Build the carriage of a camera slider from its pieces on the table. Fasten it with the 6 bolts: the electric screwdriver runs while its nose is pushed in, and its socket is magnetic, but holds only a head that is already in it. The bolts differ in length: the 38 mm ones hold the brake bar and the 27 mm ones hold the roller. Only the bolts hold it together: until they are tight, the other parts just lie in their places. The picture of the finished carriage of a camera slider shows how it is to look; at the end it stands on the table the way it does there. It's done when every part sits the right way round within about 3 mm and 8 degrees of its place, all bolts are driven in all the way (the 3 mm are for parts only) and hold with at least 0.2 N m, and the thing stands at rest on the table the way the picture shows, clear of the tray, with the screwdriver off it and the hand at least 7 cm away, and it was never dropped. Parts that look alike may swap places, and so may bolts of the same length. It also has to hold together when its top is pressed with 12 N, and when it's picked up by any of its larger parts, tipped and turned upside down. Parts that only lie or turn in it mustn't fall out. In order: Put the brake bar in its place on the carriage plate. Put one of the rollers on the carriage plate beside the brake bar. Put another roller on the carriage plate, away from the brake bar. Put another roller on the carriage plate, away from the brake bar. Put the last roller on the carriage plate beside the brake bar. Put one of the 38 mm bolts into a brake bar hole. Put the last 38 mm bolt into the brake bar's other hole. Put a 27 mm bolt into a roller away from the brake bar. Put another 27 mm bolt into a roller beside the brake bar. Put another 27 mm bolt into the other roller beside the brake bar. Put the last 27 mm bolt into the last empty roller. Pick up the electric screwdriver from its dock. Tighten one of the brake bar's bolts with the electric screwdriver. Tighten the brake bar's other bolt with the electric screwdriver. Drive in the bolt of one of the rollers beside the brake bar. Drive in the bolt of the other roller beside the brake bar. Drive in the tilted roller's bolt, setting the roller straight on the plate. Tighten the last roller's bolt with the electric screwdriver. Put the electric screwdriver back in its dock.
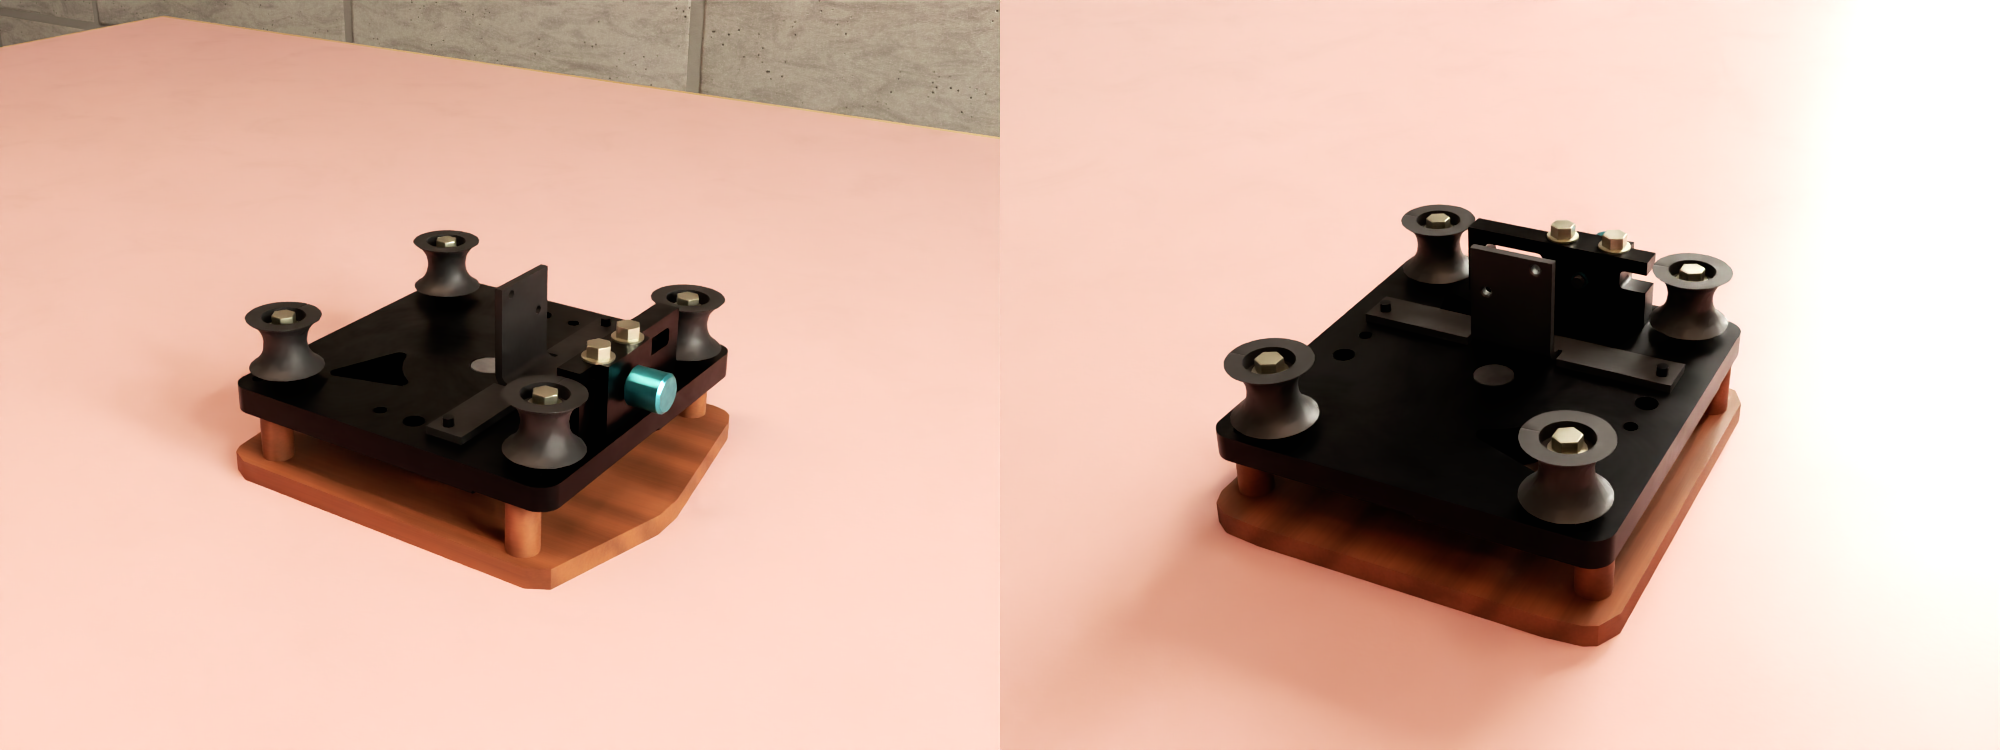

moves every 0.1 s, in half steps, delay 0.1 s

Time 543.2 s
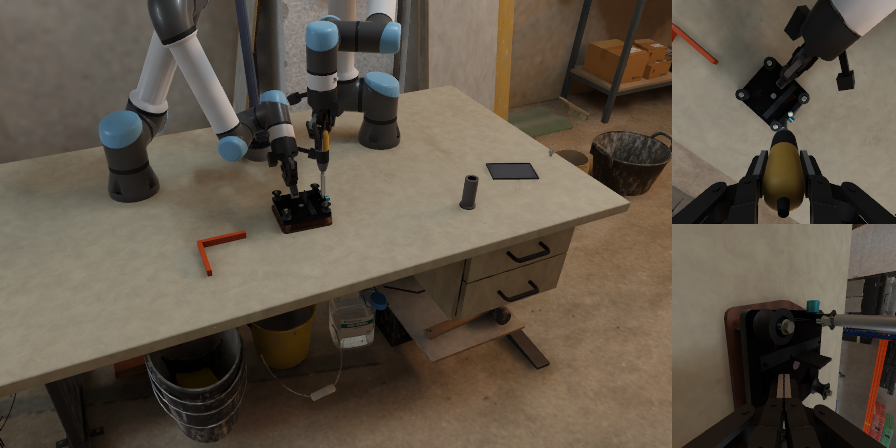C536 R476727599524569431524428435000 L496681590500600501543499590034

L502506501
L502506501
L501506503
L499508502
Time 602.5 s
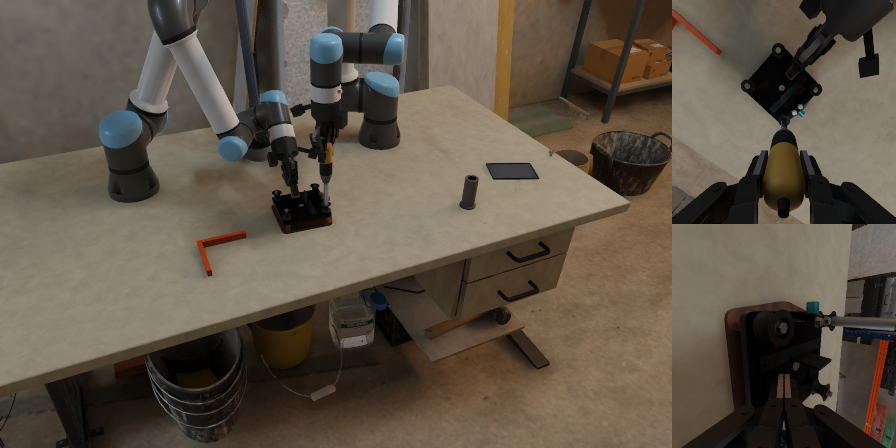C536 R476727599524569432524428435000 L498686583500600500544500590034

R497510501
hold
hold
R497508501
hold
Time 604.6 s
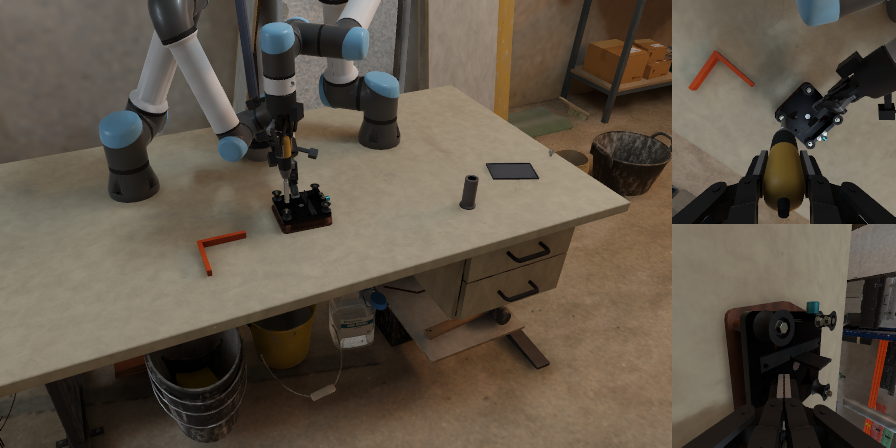C536 R476727599524569432524427435000 L471678575501600501544499590034

hold
hold
hold
hold
hold
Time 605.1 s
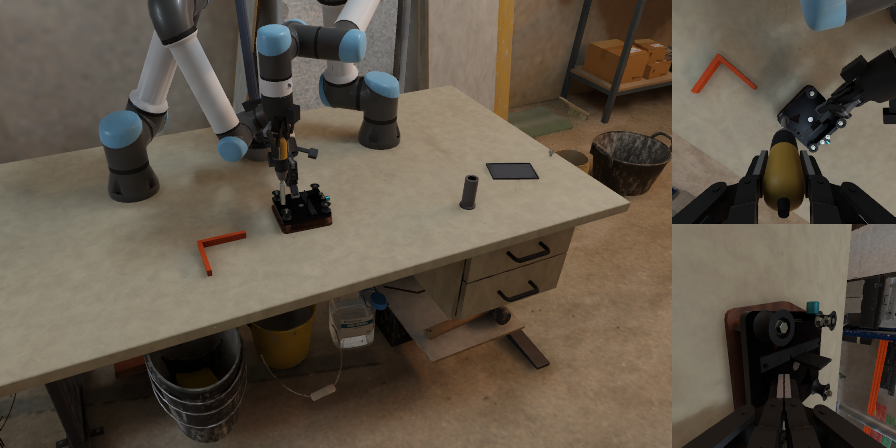C536 R476727599524569432524428435000 L470679574500600501544499590034

hold
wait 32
L503502499
L507506500
L508508498
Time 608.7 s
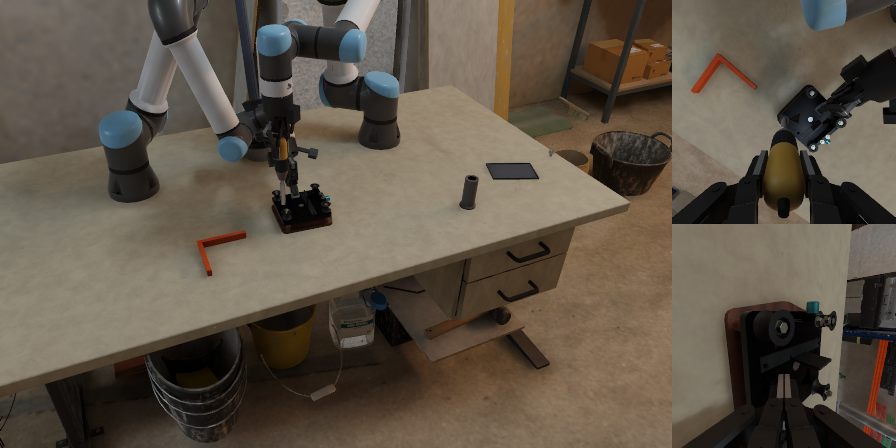C536 R476727599524569432524428435000 L470679574500600501544499590034

L508508498
L506508499
L503506499
L500504500
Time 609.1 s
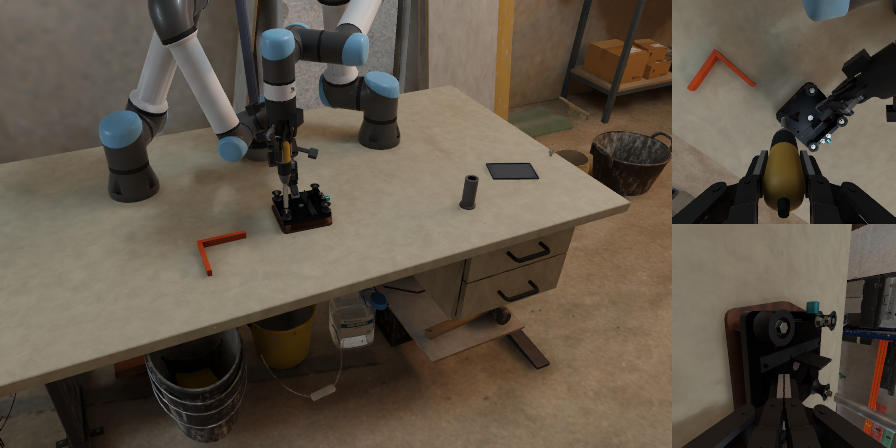C536 R476727599524569432524428435000 L472682574500600501544499590034

hold
hold
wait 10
L500502500
L500506500
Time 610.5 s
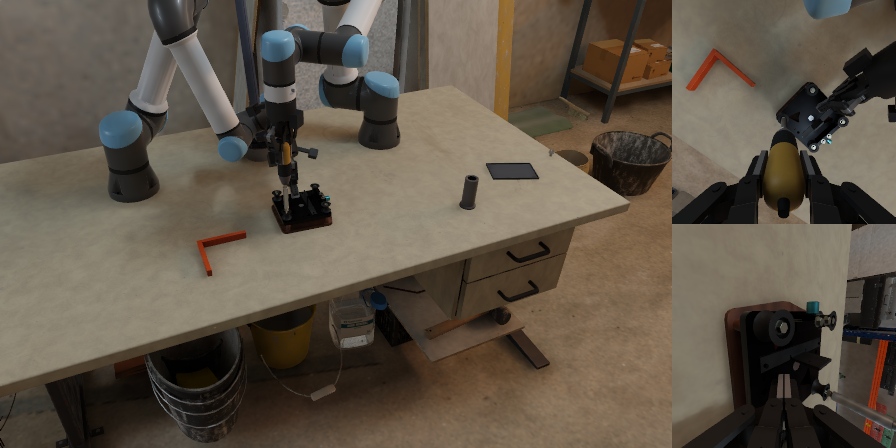C536 R476727599524569432524428435000 L472682574500600501544499590034

L500508500
L500512500
L500516500
hold
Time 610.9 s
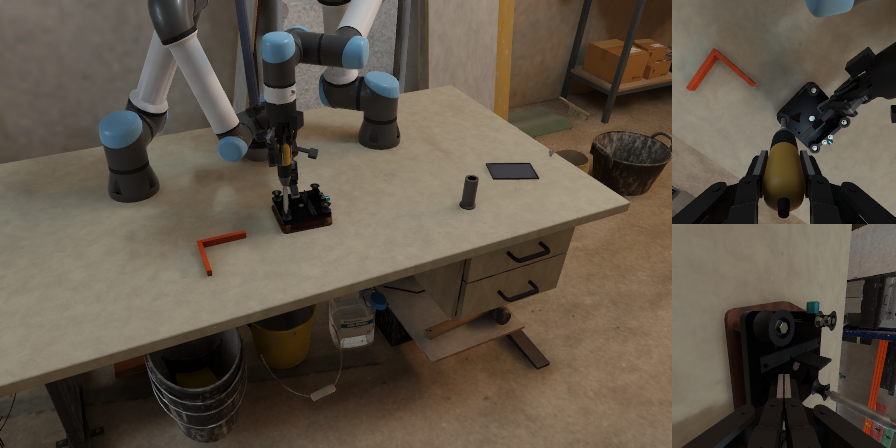C536 R476727599524569432524428435000 L472683574500600500544500590034

hold
L502506501
L499500497
hold
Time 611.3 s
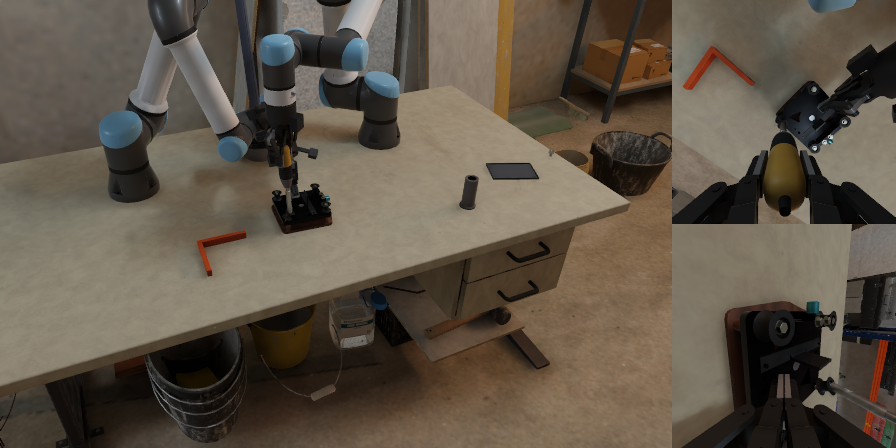C536 R476727599524569432524428435000 L472684574501600501544499590034

hold
hold
hold
hold
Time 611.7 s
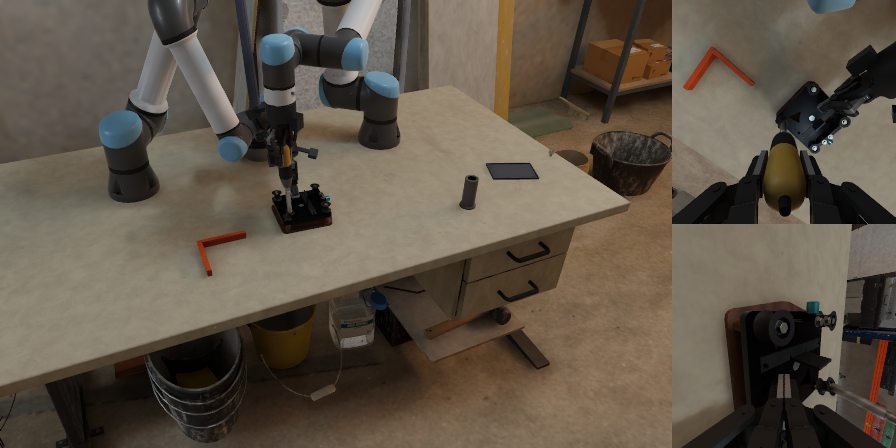C536 R476727599524569432524428435000 L472684574501600501544499590034

hold
hold
hold
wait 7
L500496500
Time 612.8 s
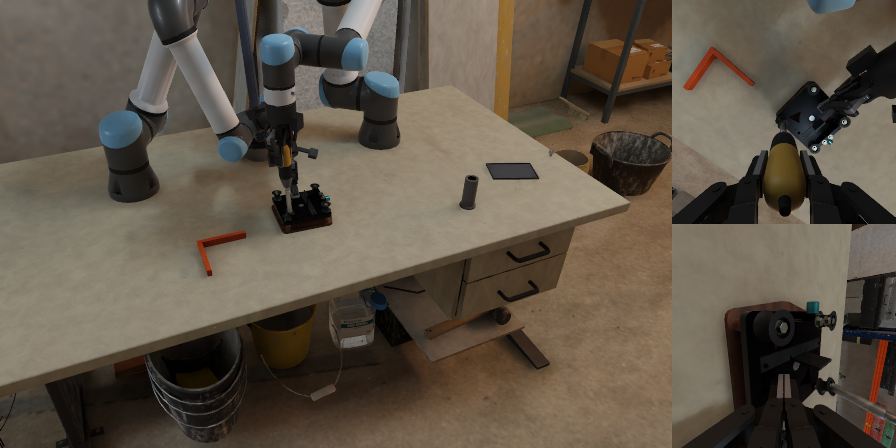C536 R476727599524569432524428435000 L472684574501600501544499590034

L500494500
hold
hold
hold
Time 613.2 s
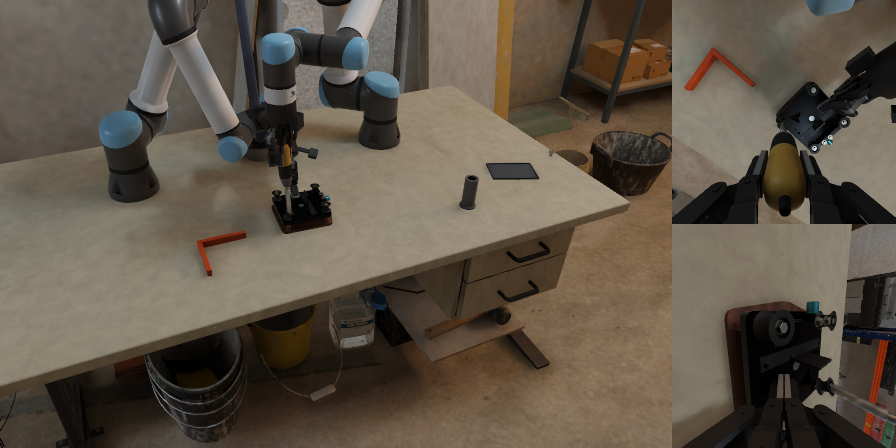C536 R476727599524569432524428435000 L472684574500600501544499590034

hold
hold
hold
hold
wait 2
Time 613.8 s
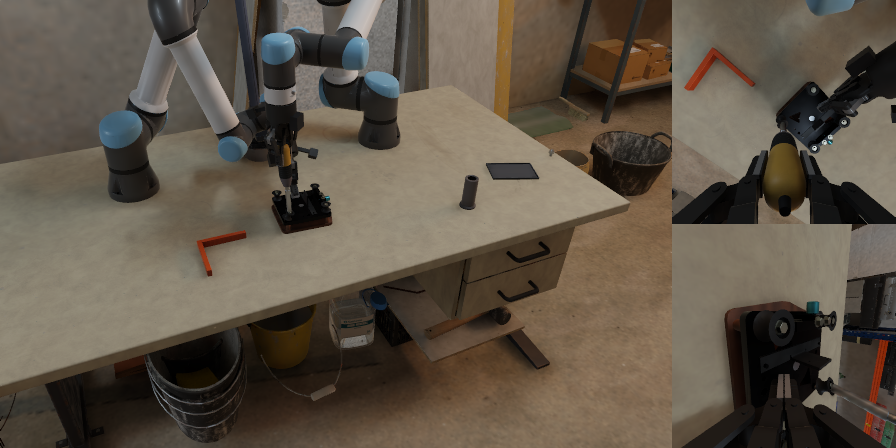C536 R476727599524569432524428435000 L472683574500600501544499590034

hold
hold
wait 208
R498500503
R495484511
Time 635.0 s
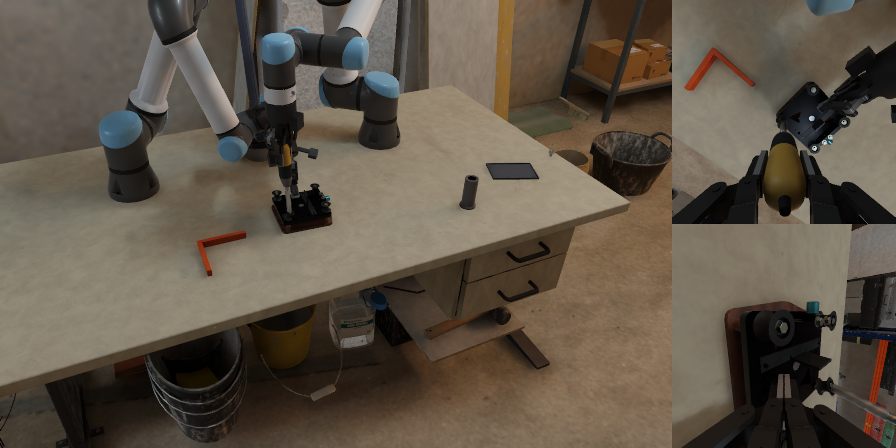C536 R476727599524569432524428435000 L472683574500600501544499590034

R490458525
R486434541
R473430532503494495514
R455444498508484491508
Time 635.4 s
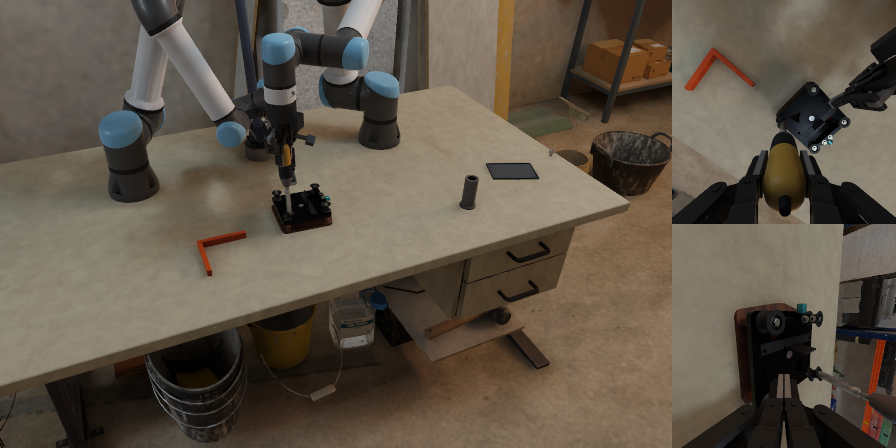C536 R473717605525569432524428435000 L472683574500600501544499590034

R442466460512478486500
R441486435514474483500
R448500420521470483516
R460504414534466487500
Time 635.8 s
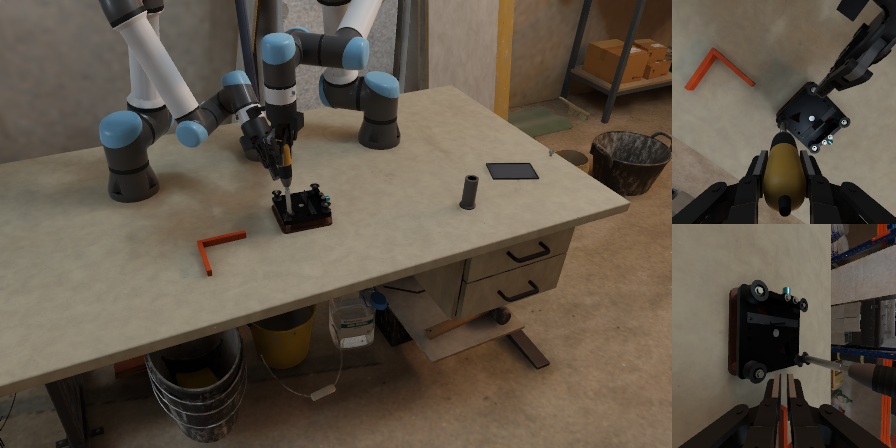C536 R462711596543572446528432432006 L472683574500600501544499590034

R477506418545466495514
R491506425553466500500
R500504434559466502505
R505500440562468502500
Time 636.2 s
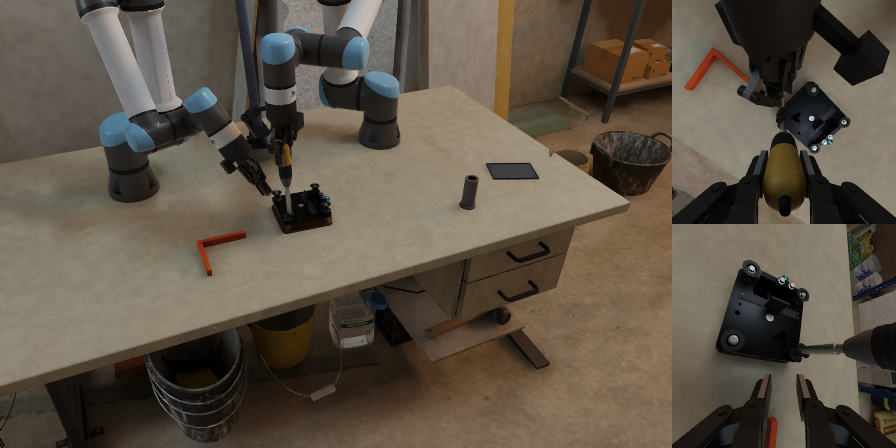C536 R458713579555582487545457422033 L472683574500600501544499590034

R509498441563468505504
R515498440561468506500
R520498446558466511503
R530498453553462518500
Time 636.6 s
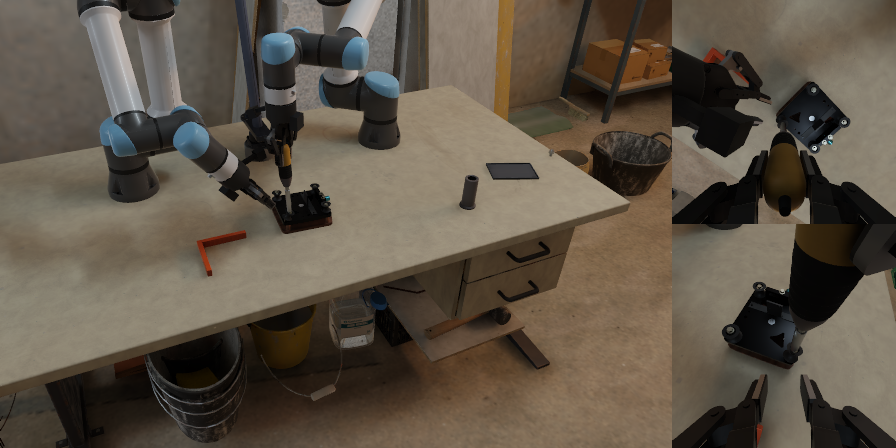C536 R460712566550578537565495424040 L472683574500600501544499590034

R540502464543460525500
R547510481529458532500
R545520502518464530500
R532530520512476521500
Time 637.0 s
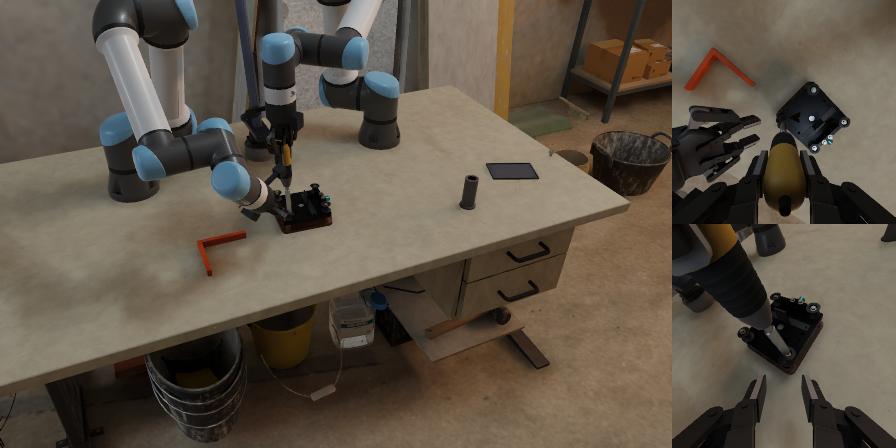C536 R469713559521570568581527448039 L472683574501600501544499590034

R518534530505488511500
R510530531 L500498500
R506520523
R502510511
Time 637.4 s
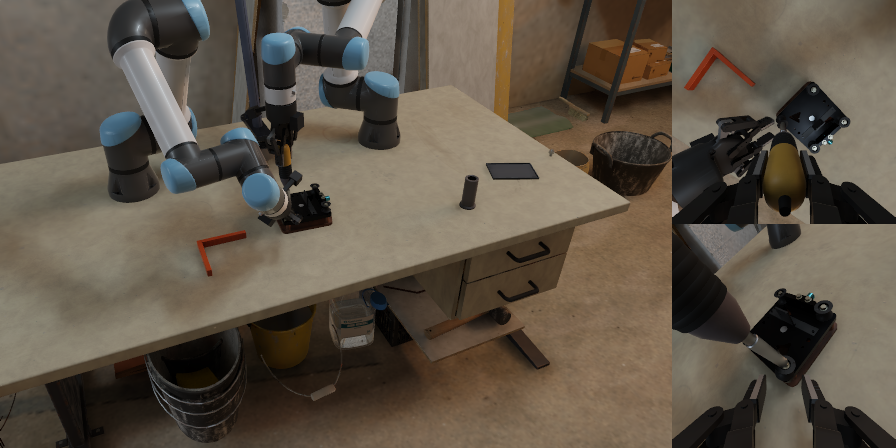C536 R472719565510568572583535456039 L472683574500600501543499590034

R501502503500500500500
L500498500
hold
hold
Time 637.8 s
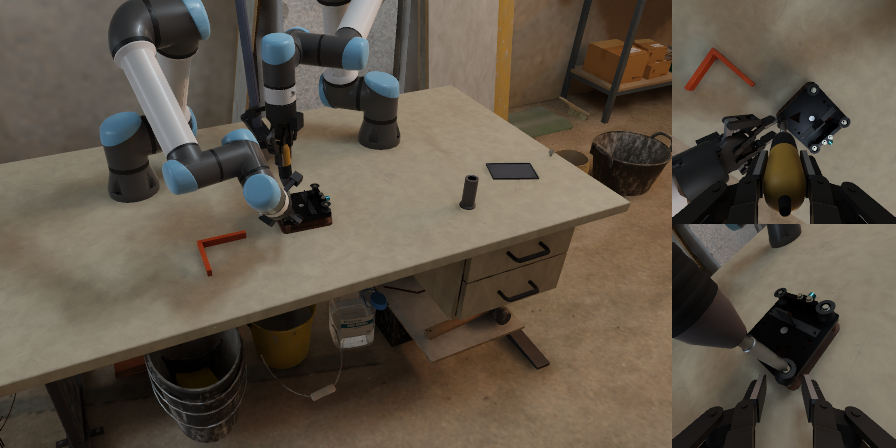C536 R472720566510568572583535456039 L472684574500600501544499590034

hold
hold
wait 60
R502502501
R502506504502500501500
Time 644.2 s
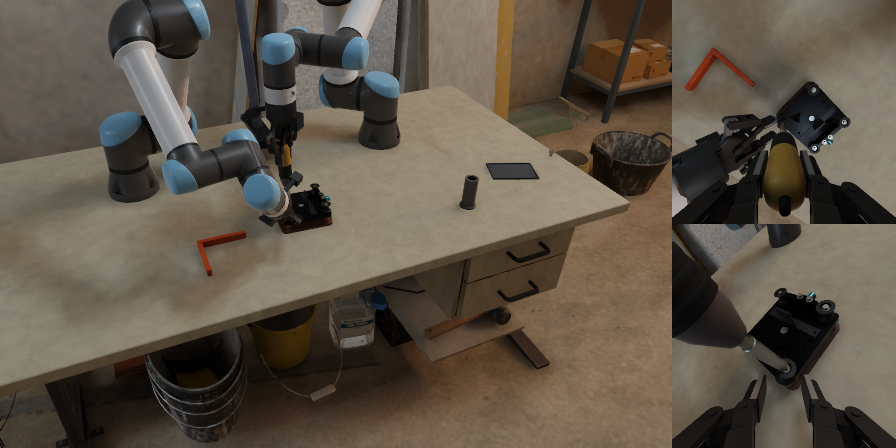C536 R472720566510568572583535456039 L472683574500600501544499590034

R502508508
R502508508
R503508507
R502510508
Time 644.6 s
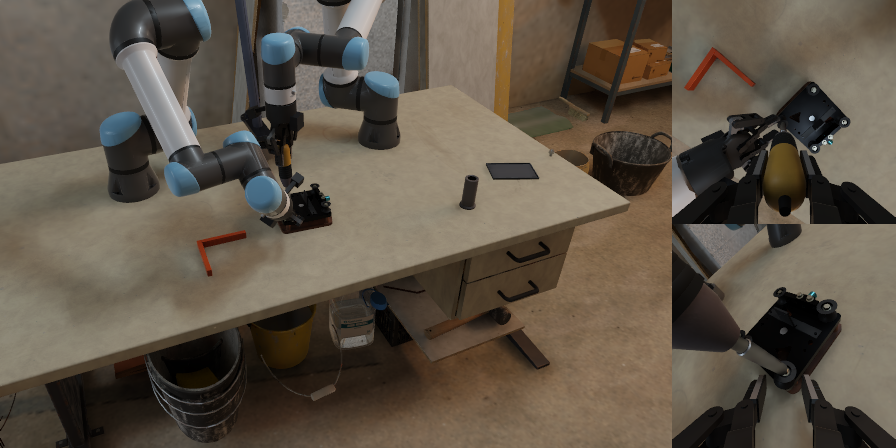C536 R473722567510568573582535456039 L472683574500600501544499590034

R502508508
R502508508
R502508508
R500508507
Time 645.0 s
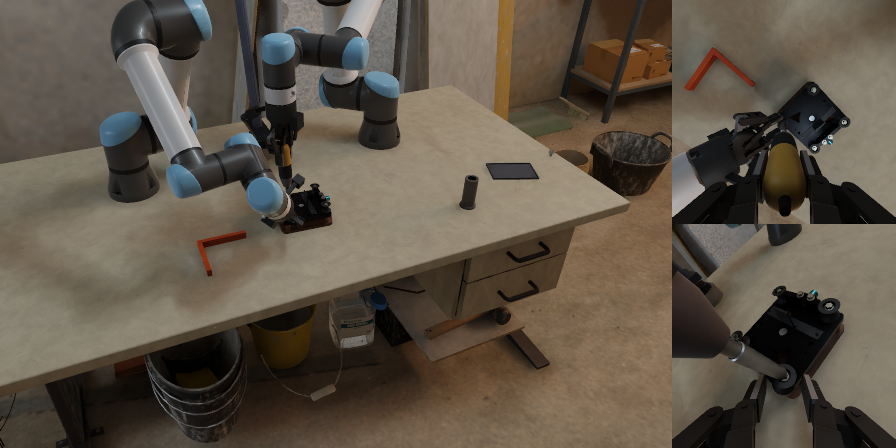C536 R473724569510568573582535456039 L472683574500600501544499590034

R500506507
R502508508
R503506507
hold
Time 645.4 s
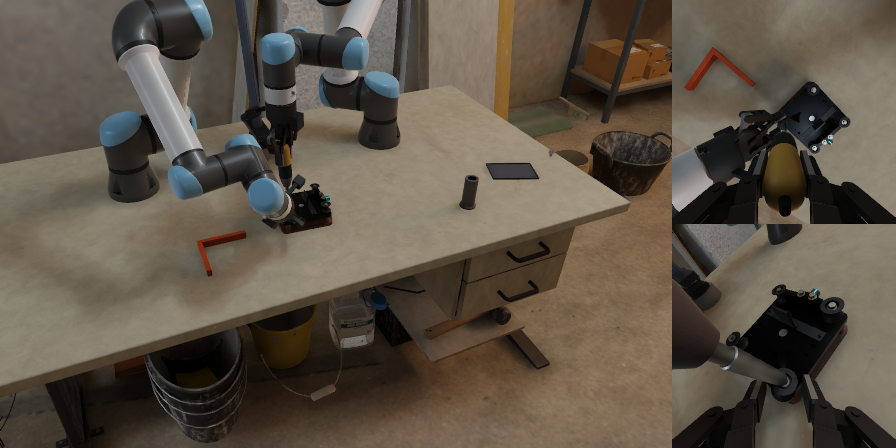C536 R473725571510568573582535456039 L472683574500600501544499590034

hold
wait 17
R499498502502500501491
hold
hold
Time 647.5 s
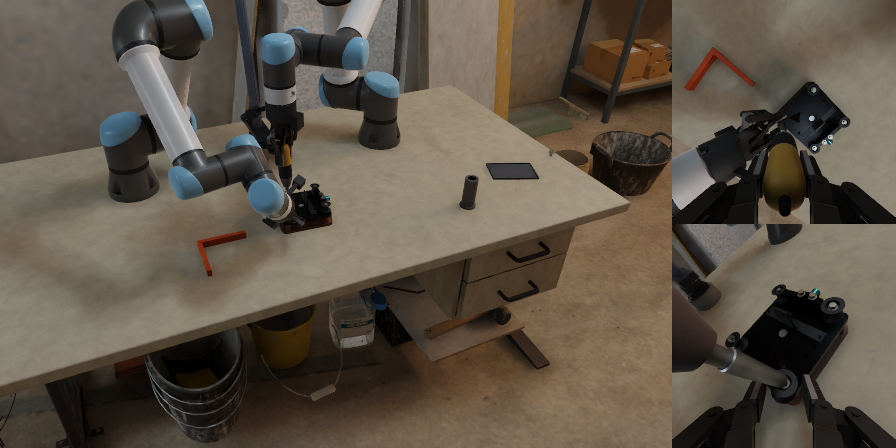C536 R473725571510568573582536456039 L472683574500600501544499590034

hold
R500500500500500500470
hold
hold
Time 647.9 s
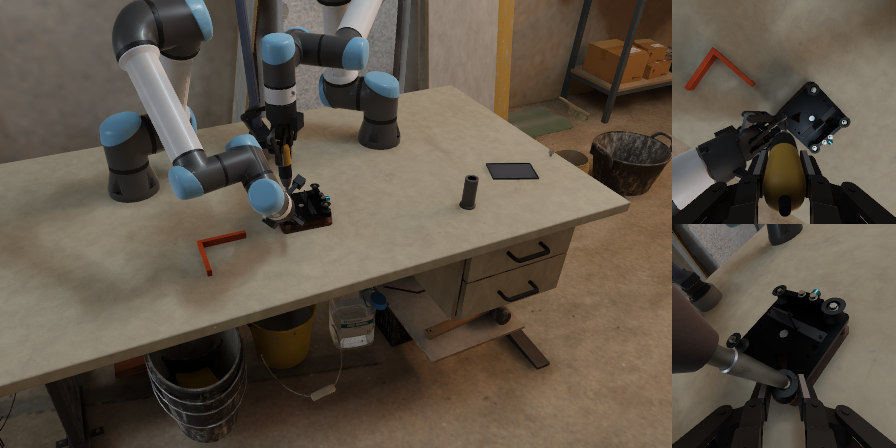C536 R473725571510567573582536456027 L472683574500600501544499590034

hold
hold
hold
hold
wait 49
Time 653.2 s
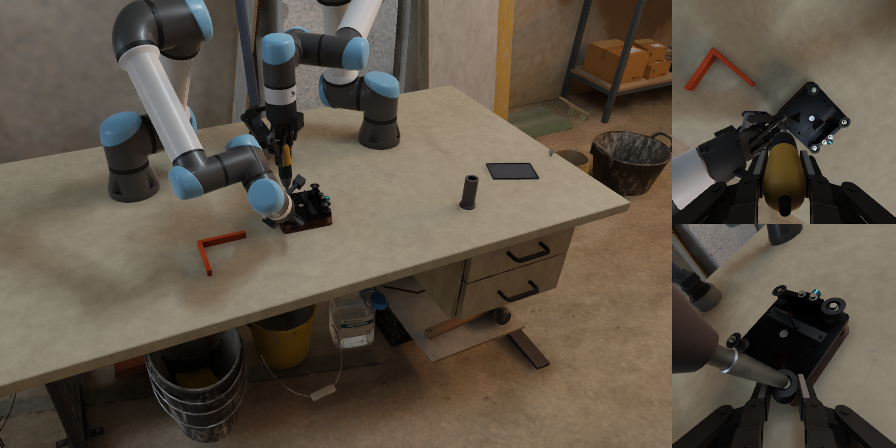C536 R473725571510567573582536456027 L472683574500600501544499590034

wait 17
L500496500
L500490500
L498486499
L498482499
L499476502
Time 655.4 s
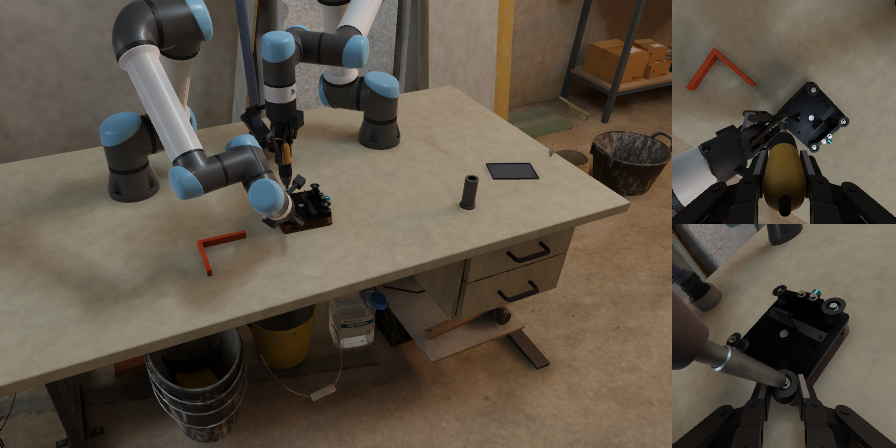C536 R473725571510567573582536456027 L472682574500600501544499590034

L499464502
L497456501
L498458499
L499468497
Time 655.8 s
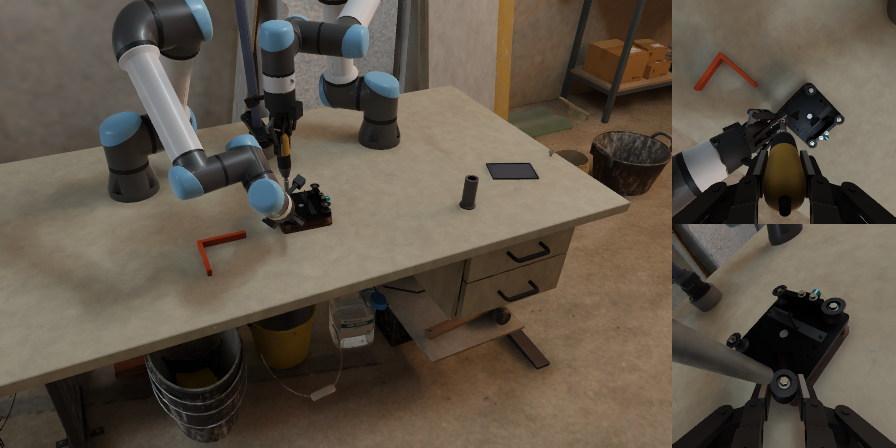C536 R473725571510567573582536456027 L471675574500600501544499590034

L501484498
hold
hold
hold
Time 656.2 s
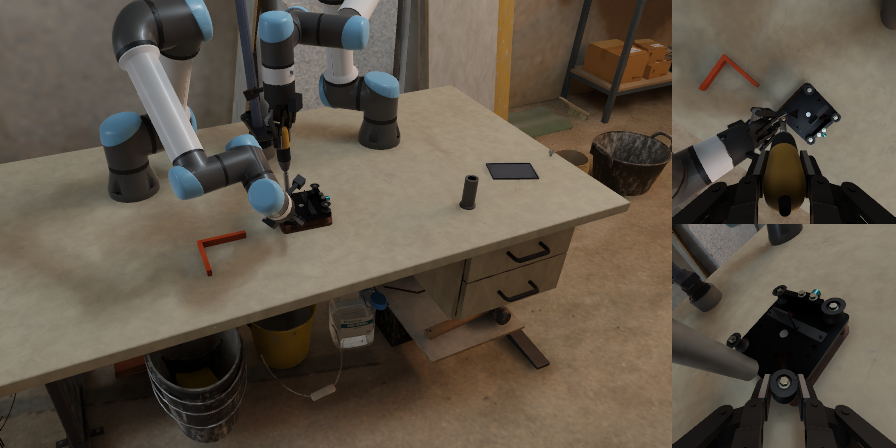C536 R473725571510567573582536456027 L471671573500600501544499590034

hold
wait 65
R500498500
R500488500
R498478499499500497500
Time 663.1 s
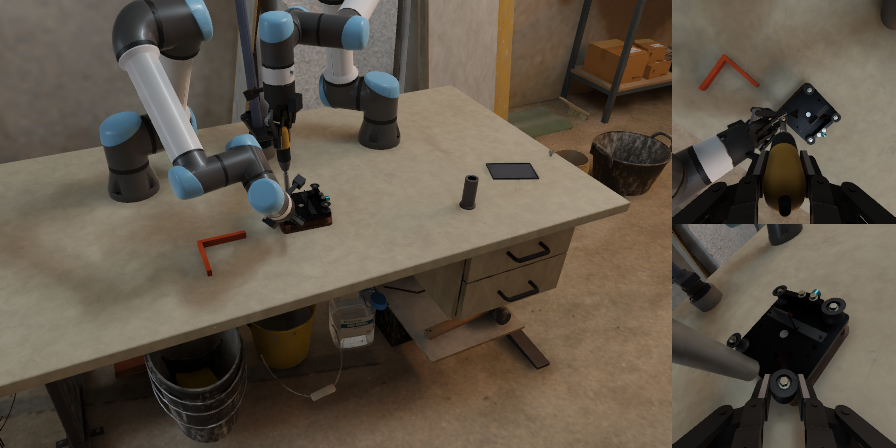C536 R473725571510567573582536456027 L471671573500600501544499590034

R497480501501500488500
R498490503503500478500
R498496503505500472500
R496498502503500471500
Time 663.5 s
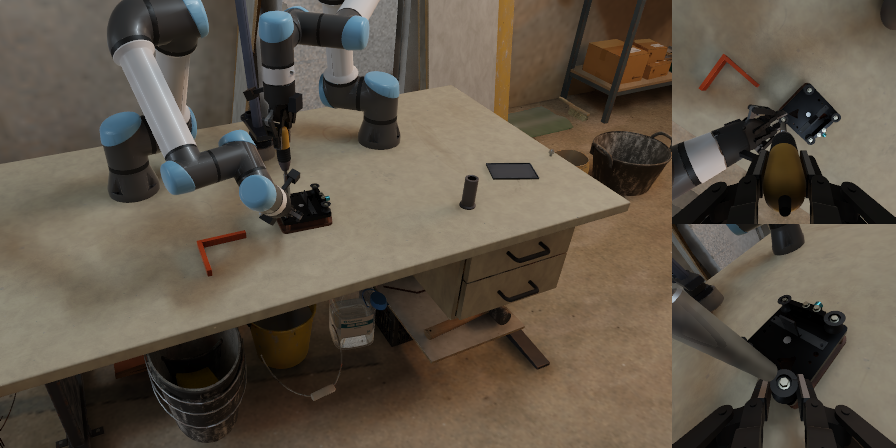C536 R473721571517565574586527457027 L471671573500600501544499590034

R495500504503500471500
R495502507504500469500
R495500504503502471500
R496500502503502475500
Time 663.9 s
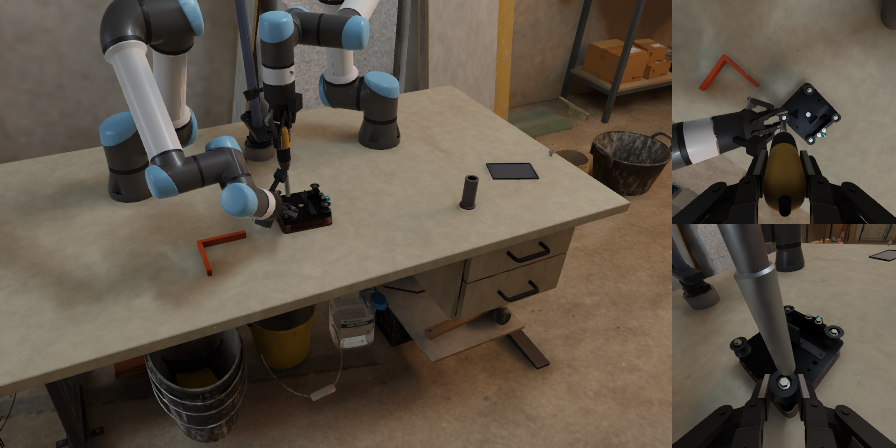C536 R472721572531557576590508457027 L471671573500600501544499590034

R497500501500500486500
R499500502501500496500
hold
hold
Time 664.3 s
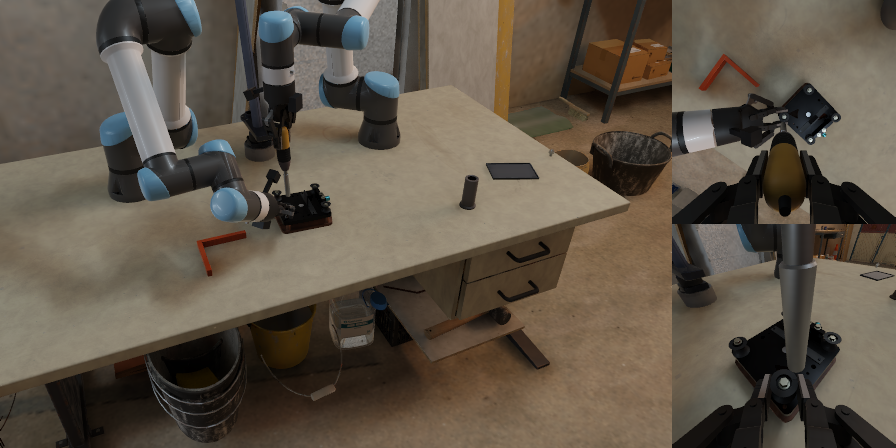C536 R471721573537554576590500457027 L471671573500600501544499590034

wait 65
R500502500
R499506502
R500506500
R500506500
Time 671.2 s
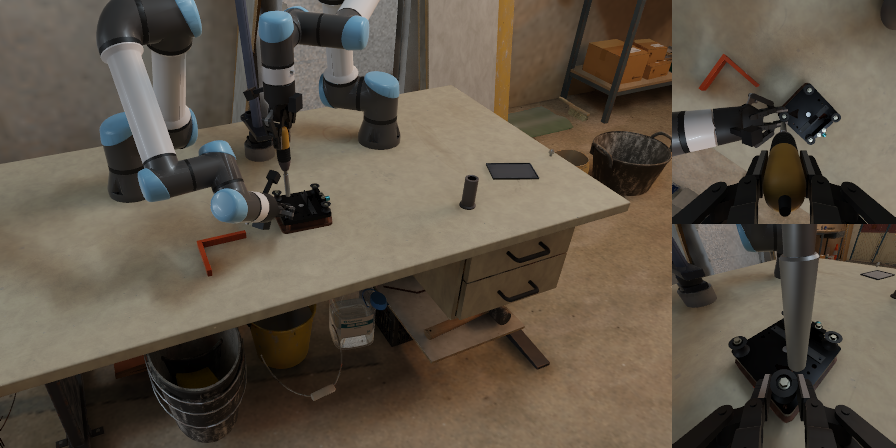C536 R471722573536554576590500457027 L471671573500600501544499590034

R500506500
R500506500
R500506500
R499506502
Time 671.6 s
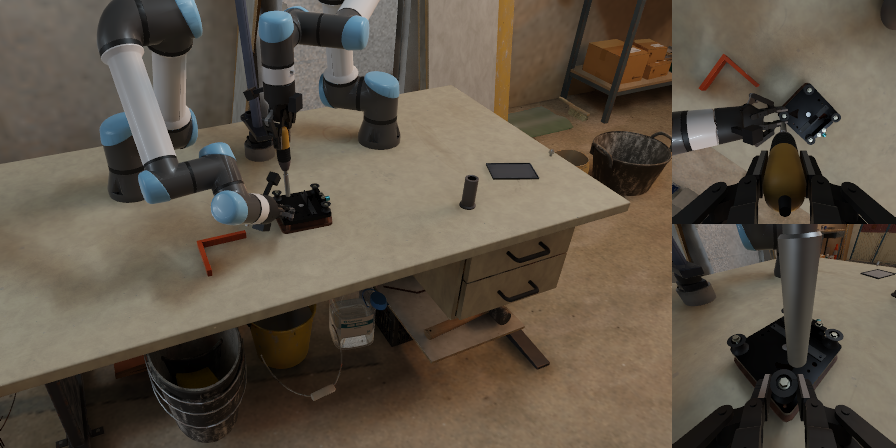C536 R471723573537554576590500457027 L471671573500600501544499590034

R499506502
R502506501
hold
R500502500
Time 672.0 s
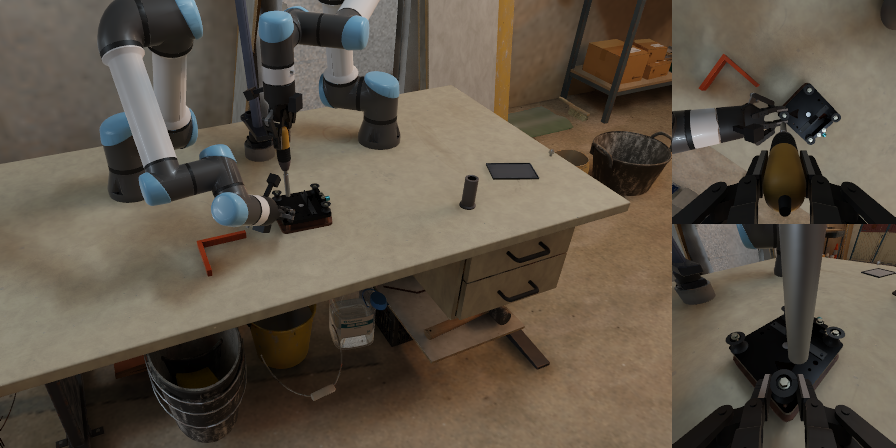C536 R471725573536554576590500457027 L471671573500600501544499590034

hold
hold
hold
hold
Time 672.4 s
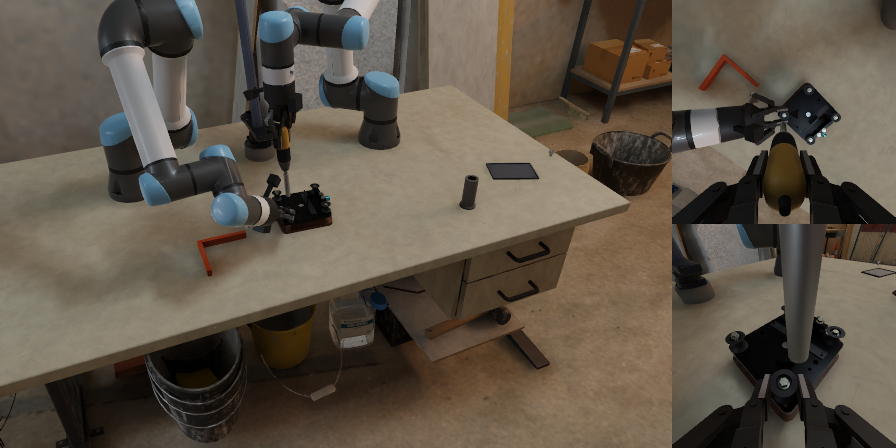C536 R471725573537554576590500457027 L471671573500600501544499590034

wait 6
R500502500
hold
R500504500
R500504500
hold
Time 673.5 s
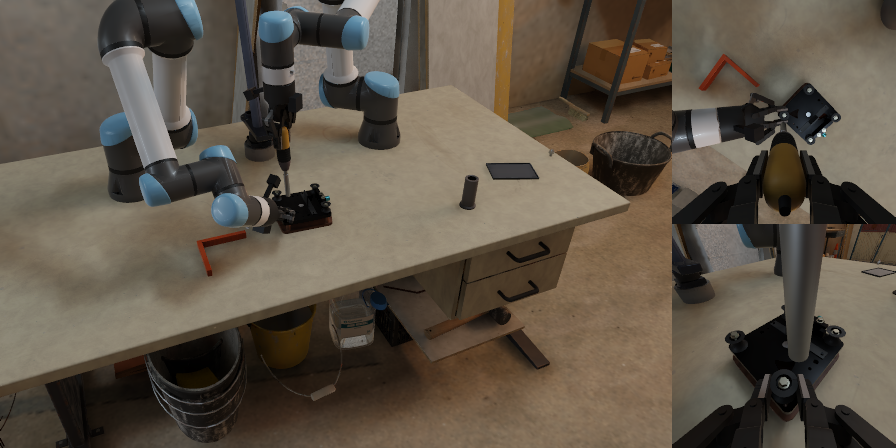C536 R471725573537554576590500457027 L471671573500600501544499590034

R500500500
hold
hold
hold
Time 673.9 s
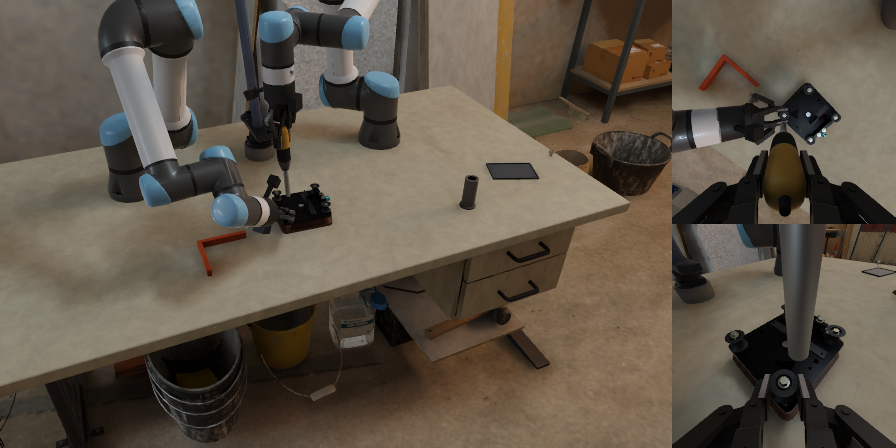C536 R471725573537554576590500457027 L471671573500600501544499590034

hold
hold
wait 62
R500502500
R500504500
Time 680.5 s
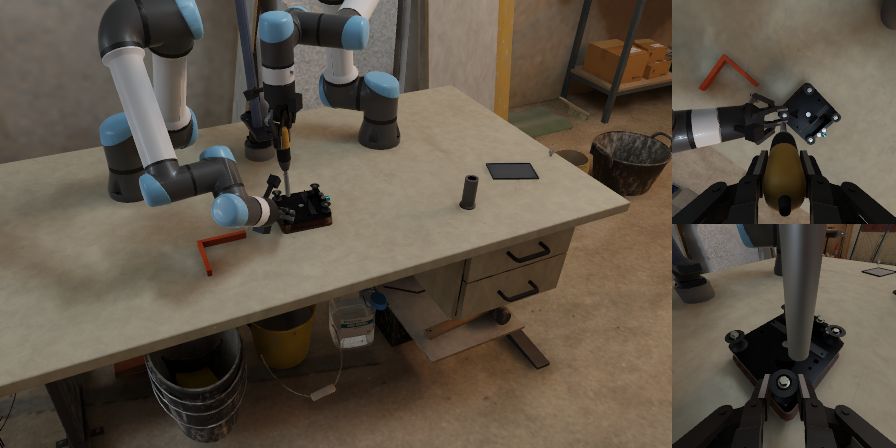C536 R471725573537554576590500457027 L471671573500600501544499590034

R500504500
R501504498
R503504499
R502504501
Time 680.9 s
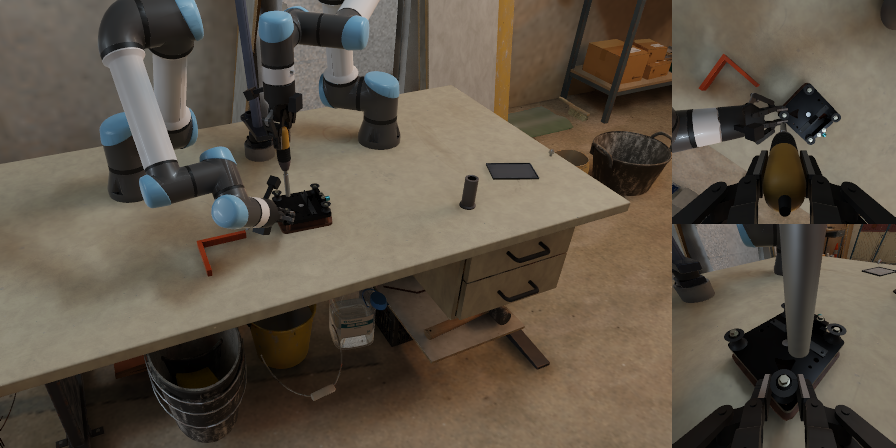C536 R471726573536554576590500457027 L471671573500600501544499590034

R502504504
hold
R499504504
hold
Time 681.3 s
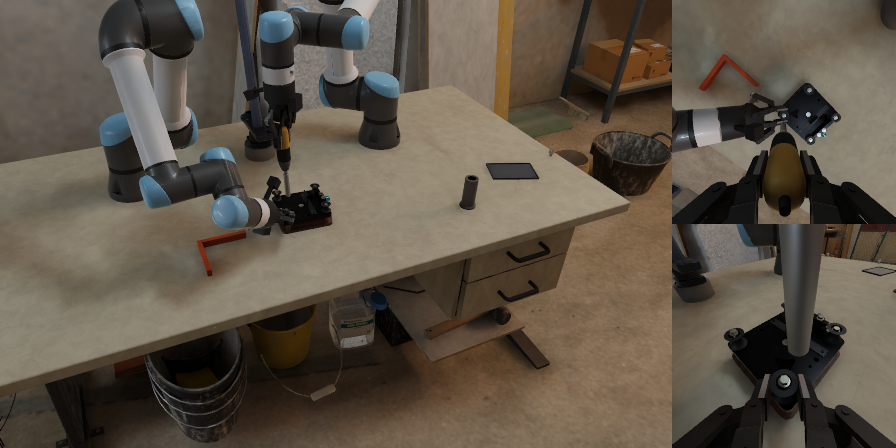C536 R471726573537554576590500457027 L471671573500600501544499590034

R499504502
R497504501
R498504499
hold
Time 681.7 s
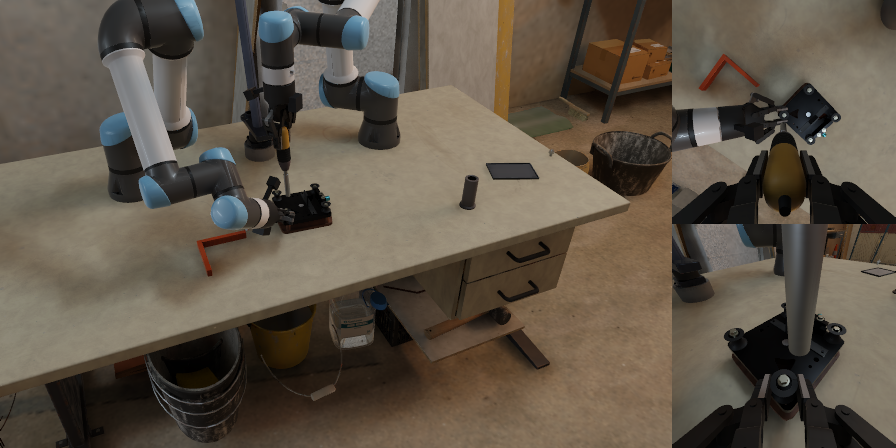C536 R471726573537553576590500456027 L471671573500600501544499590034

hold
hold
hold
hold
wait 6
